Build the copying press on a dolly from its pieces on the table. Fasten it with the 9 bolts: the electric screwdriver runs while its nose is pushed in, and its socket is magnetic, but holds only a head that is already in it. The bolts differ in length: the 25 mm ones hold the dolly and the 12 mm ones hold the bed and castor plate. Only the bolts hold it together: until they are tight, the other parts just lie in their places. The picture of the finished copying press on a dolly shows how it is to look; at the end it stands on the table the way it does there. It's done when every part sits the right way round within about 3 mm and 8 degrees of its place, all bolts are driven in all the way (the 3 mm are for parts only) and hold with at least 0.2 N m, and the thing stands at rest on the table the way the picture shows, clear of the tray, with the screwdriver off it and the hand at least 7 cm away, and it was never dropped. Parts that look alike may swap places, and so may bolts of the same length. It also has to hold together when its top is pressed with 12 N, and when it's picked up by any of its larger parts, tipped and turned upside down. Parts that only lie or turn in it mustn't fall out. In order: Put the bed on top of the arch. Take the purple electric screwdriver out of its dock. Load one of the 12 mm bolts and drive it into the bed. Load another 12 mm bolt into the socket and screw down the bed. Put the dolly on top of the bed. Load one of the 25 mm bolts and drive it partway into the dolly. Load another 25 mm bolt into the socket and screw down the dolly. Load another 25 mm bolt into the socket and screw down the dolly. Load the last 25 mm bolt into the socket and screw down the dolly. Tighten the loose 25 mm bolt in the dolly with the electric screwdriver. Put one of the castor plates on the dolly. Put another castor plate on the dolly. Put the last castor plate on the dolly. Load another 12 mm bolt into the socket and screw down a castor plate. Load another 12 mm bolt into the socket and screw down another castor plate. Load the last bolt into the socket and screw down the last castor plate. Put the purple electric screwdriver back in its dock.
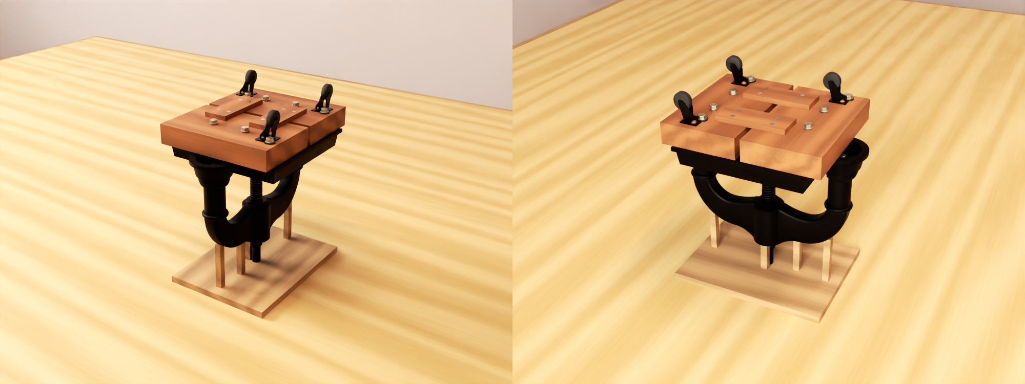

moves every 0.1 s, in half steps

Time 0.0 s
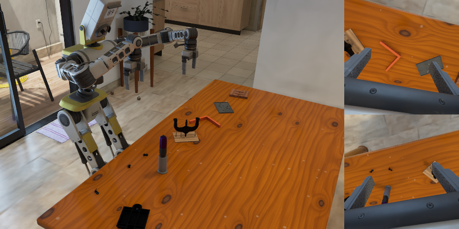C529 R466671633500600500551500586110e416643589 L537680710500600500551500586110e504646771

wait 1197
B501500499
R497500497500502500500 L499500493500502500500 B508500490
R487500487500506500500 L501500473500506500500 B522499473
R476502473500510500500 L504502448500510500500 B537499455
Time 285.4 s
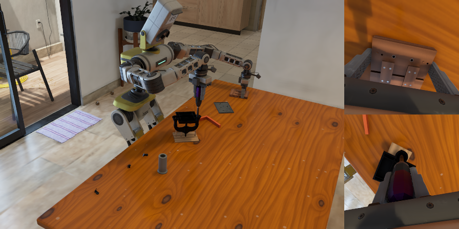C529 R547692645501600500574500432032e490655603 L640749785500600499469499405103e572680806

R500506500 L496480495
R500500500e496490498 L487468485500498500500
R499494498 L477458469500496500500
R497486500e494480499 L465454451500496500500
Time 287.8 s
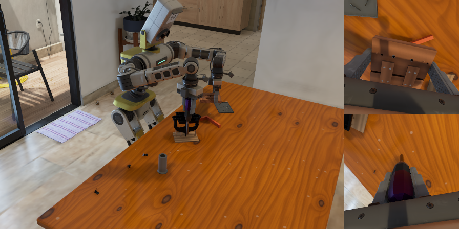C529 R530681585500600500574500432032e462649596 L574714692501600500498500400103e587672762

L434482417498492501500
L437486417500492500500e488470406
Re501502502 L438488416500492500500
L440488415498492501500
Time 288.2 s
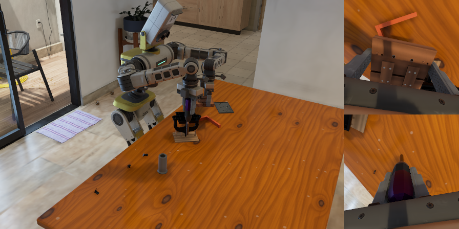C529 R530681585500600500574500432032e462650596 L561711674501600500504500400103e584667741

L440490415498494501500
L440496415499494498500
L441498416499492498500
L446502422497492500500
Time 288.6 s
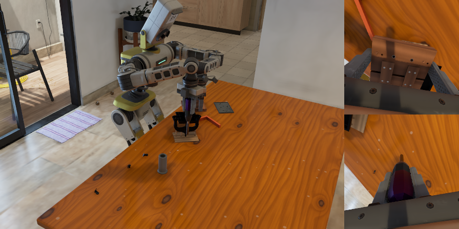C529 R530681585500600500574500432032e462649596 L548710656501600500509500400103e574665721

L455508436498494501500
L467514454
L480518472
L490516488
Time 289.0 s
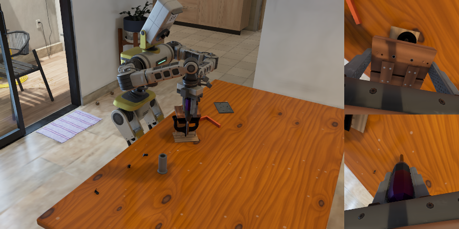C529 R530681585500600500574500432032e462649596 L540713645500600500512500401103e566665711

L497510497
L500504500
L500500500500498500500
hold
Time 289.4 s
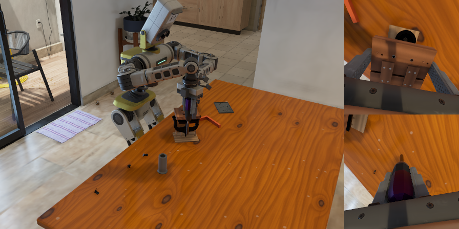C529 R530681585500600500574500432032e462649596 L539714644500600500513500401103e566666711

hold
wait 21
L501500502
L501506502497502500500
L503510500
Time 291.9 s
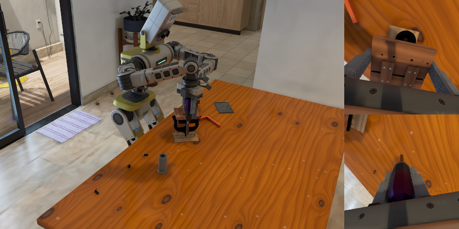C529 R530681585500600500574500432032e462649596 L540715645501600499512499401103e566666711

L500510500
L500508500
L498506501
L498504501
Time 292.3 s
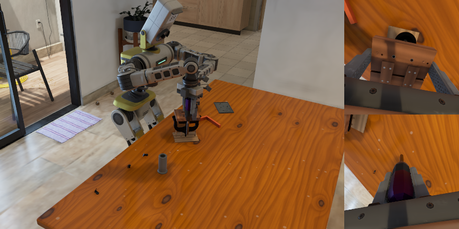C529 R530681585500600500574500432032e462649596 L540717645501600499512499401103e567667712

hold
hold
L500502500
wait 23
L499502498
hold
hold
L499502498
hold
hold
Le501494502
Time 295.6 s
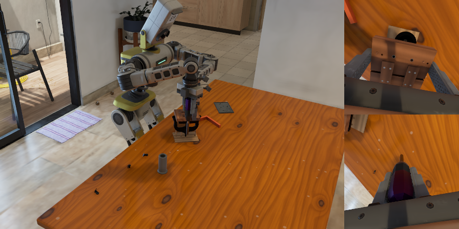C529 R530681585500600500574500432032e462649596 L540717644501600499512499401103e566667711

hold
hold
hold
hold
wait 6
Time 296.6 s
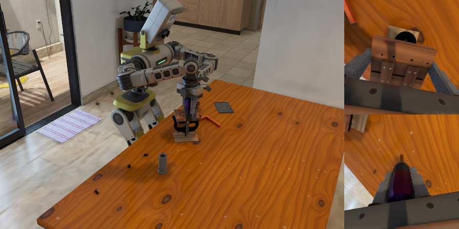C529 R530681585500600500574500432032e462649596 L540717644501600499512499401103e566666711

hold
hold
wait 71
L500502500499500498514
hold
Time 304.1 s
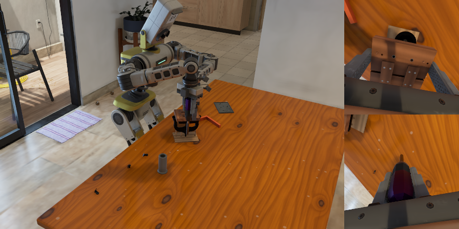C529 R530681585500600500574500432032e462649596 L540717644501600499512499401105e566666711

L500498500
L500488500
L501478502498502501500
L504468505500508500500
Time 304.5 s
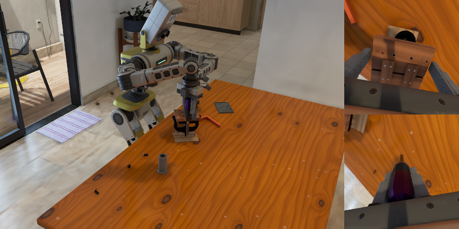C529 R530681585500600500574500432032e462649596 L540715644501600498511498401110e567665712

L510464515500518500500
L519466529500532500500
L530474543500550500500
L539488553500568500500
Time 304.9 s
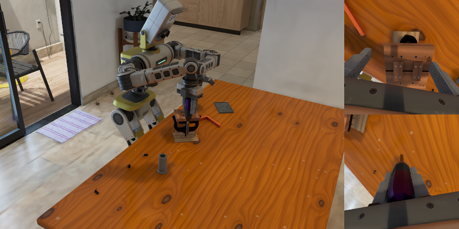C529 R530681585500600500574500432032e462649596 L544708650501600498487498401110e571662717

L544500562501578502500
L548508567503584500500
L550512570502586499460
L551514572500586500460
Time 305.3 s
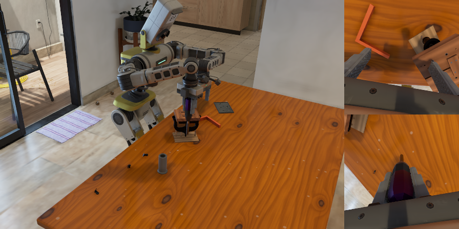C529 R530681585500600500574500432032e462649596 L554709664500600498433499426110e580664731

L553516570500588500460
L554520569502588499500
L554520569502586499500
L553520570503586500500
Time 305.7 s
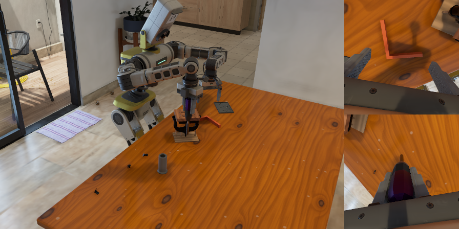C529 R530681585500600500574500432032e462649596 L565713679499600499402499482102e586667749

L552522569500588500460
L552526569500588500460
L552528569502588499460
L554530569502588499476
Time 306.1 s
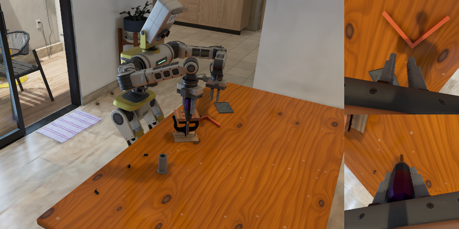C529 R530681585500600500574500432032e462649596 L577718694499600500411499546022e587670766

L554530569500586500500
L554532569500586500500
L554532569500588500500
L553534570500588500500
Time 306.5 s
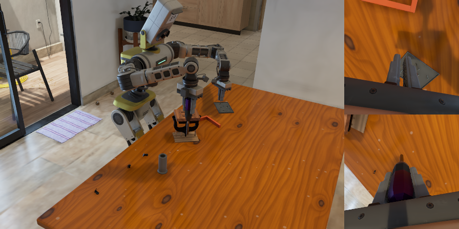C529 R530681585500600500574500432032e462649596 L588725709499600500456500590008e585672781

L551536572499588498500
L550540570499588498500
L550540567502584499500
L544538560502574499500
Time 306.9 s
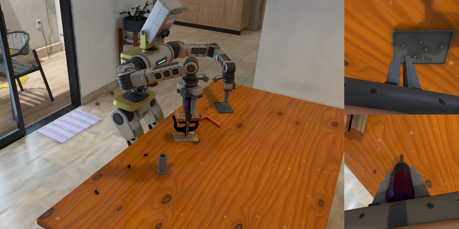C529 R530681585500600500574500432032e462649596 L599734724500600500519500598008e580674794

L535532546500560500500
L524524532500542500500
L517514520500526500500
Le498492504
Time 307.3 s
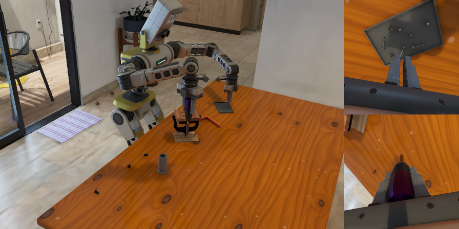C529 R530681585500600500574500432032e462649596 L605739732499600500550500586008e578674798

hold
hold
L500500500
hold
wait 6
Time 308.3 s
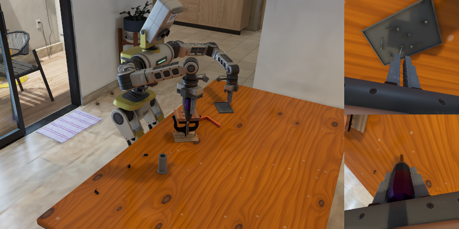C529 R530681585500600500574500432032e462648596 L605739732500600500551500586008e578673798

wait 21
L500502500500502500500
L500512500
L500524497
L500536497500502500500
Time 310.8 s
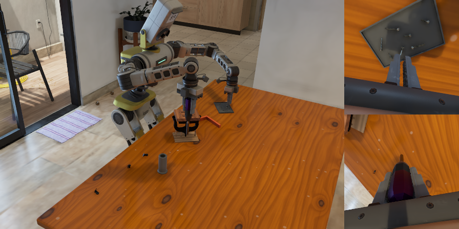C529 R530681585500600500574500432032e462648596 L605742732500600500552500585008e578674797

L500542497
L500536497
L499524498
L500514500
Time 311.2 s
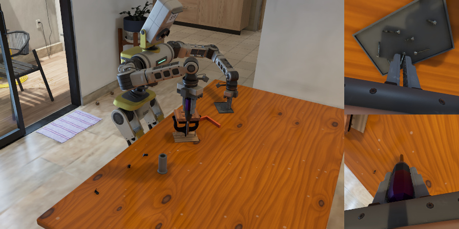C529 R530681585500600500574500432032e462648596 L605749731499600500553500585008e578677796

L500510500500500500503
L500506500500500500503
L498502501500500500503
L497500503499500498497
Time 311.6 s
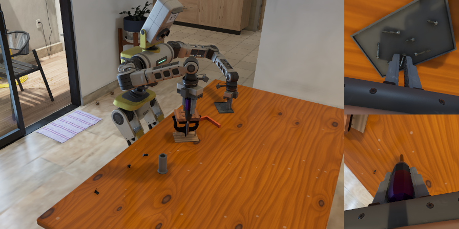C529 R530681585500600500574500432032e462648596 L605750731500600500553500585011e578677796

L495502504
L497502503500500500500
L497502503501500502495
hold
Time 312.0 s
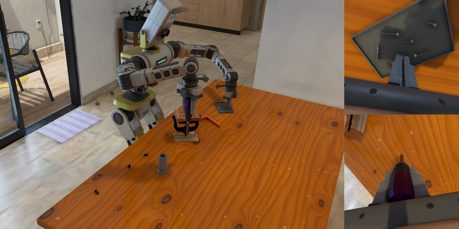C529 R530681585500600500574500432032e462648596 L605750732500600500553500585002e578677796

hold
hold
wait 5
Le491534505
hold
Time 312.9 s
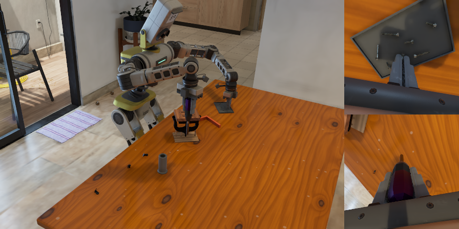C529 R530681585500600500574500432032e462649596 L605750732500600500553500585002e577680797

hold
hold
hold
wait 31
R504496507500496500500 L500500500
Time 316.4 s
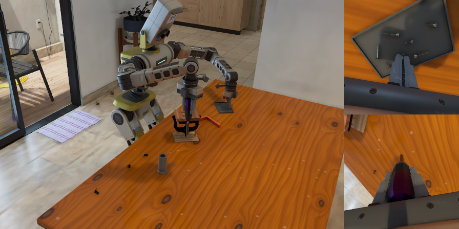C529 R530681585500600500574500432032e462649596 L605750732500600500553500585002e577682797

R507496518500492500500 L500494500
R511492538500484500500 L494484499498500501500
R513488559500476500500 L485476494495496507500
R517484577500466500500 L470470486491492515500
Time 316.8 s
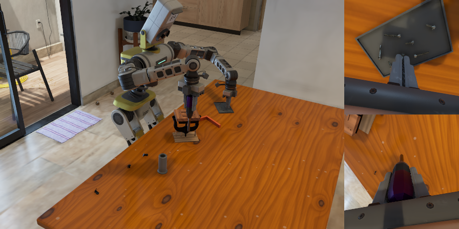C529 R532680593501600500581500441032e463648596 L603748731498600499552502586002e577681798

R522484593500460500500e519474510 L451464475488488523500
R523484603500456500500 L432464468481482531500
R521486604500454500500 L416468461478476539500
R523486603503454500500e541480515 L405468454476472546500
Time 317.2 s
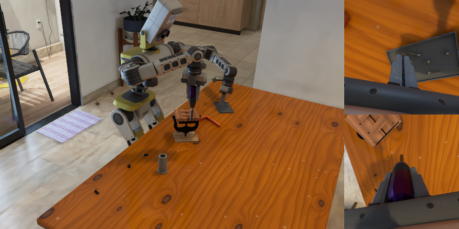C529 R537677614501600499595499470032e469644598 L589740725477596484537523590002e576680800

R526484603503456500500 L404464450477470550500
R524484605500456500500 L408456449478466555500
R524486605500456500500 L414450449480464558500
R524486605500456500500 L420444450481462559500
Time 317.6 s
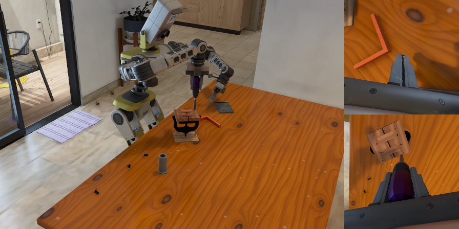C529 R542674637500600500600500503032e481639603 L569731714449577461501545589002e573682803

R524484605502454499500e560476538 L428438453484458562500
R521484604502454499500 L439436457488458564500
R521484604500456500500 L453436459492458566500
R521486604500456500500 L465440461493458568500
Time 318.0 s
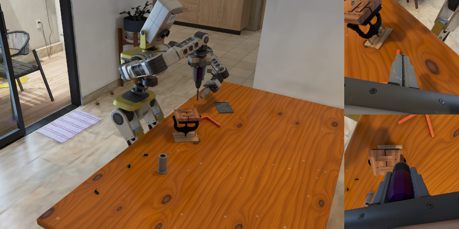C529 R547671659500600500593500537032e495635613 L556717704436545438453542578002e570684807

R522488606500456500500 L479448465496458568500e484500518
R523490600500458500500 L486460467500462562500
R521494594502460499500 L492474468500466554500
R517500577502466499500 L493486467500474541500
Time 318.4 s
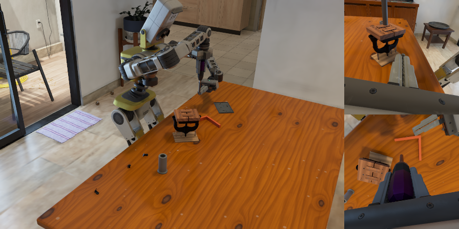C529 R551669681500600500577500564032e508632626 L553708697443515419420512559002e567685810

R510504556500476500500 L490490469499484527500
R504510533500484500500 L490494475500492516500
R501512514 L489498480
R501508504 L493500488
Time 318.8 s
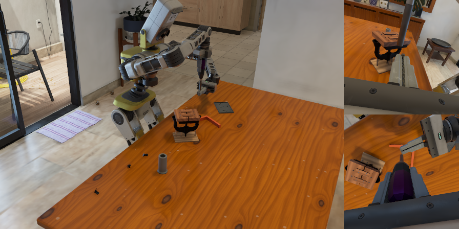C529 R553671690500600500567500574032e512633632 L551707691448508415415500552002e568688808

L496500495
hold
hold
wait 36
R494502502
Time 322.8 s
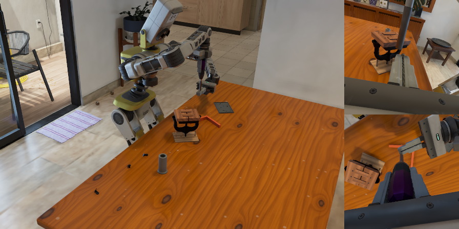C529 R553672690500600500568500574032e512633632 L550707690448508415415500553002e568689807

R487506506
R485508507
R493508504
R497506500
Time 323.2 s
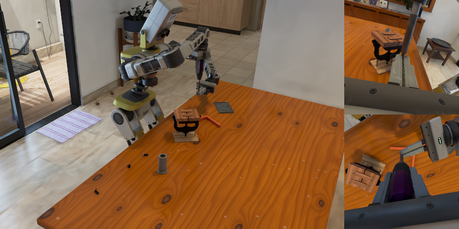C529 R551674691500600500568499574032e512634631 L550707690448508415415500553002e568689807

R500506500
R500504500500506500500
R500502500500520500500
R500500500500532500500
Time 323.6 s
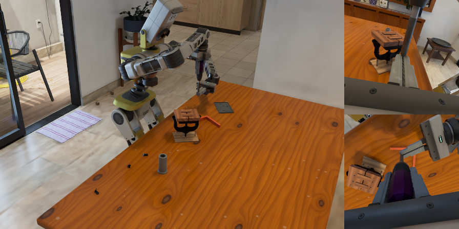C529 R551675691500600500572499569032e512634631 L550707690448508415415500553002e568689807

R500500500500536500500
R498500501500536500500
R498500501500536500500
R500500500500536500500
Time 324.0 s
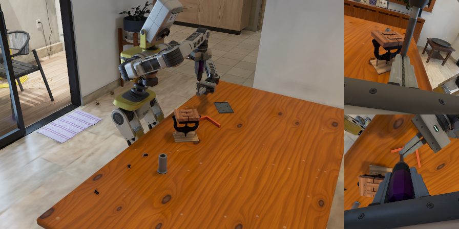C529 R550675691500600500588500547032e511632631 L550707690448508415415501553002e568689807

R500498500500536500500
R500498500500536500500
R500498500500536500500
R500498500500536500500
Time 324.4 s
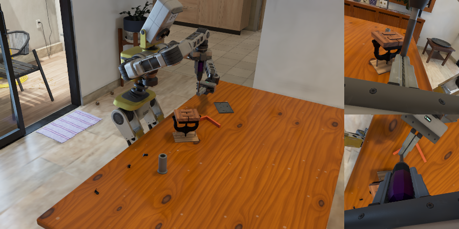C529 R551675691500600500598500522032e510630632 L550707690448508415415500553002e568689807

R500498500500536500500
R500498500500536500500
R500498500500536500500
R500498500500536500500
